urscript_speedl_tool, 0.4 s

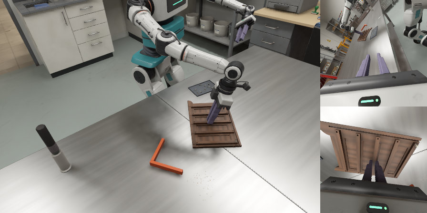R 172 670 691, -28 96 0, -3 0 -100, 11. L 470 579 1331, -42 41 -81, -53 61 59, 27. Base. Camera 703, -5 64 77, 100 8 0

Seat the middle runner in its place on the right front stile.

speedl(in_tool([0.000, 0.002, -0.011, 0.03, 0.00, -0.01]), a=5) # right
rq_move(255) # right
speedl(in_tool([0.000, 0.000, 0.000, 0.00, 0.00, 0.00]), a=5) # left
rq_move(201) # left
set_base([0.000, 0.000, 0.000])
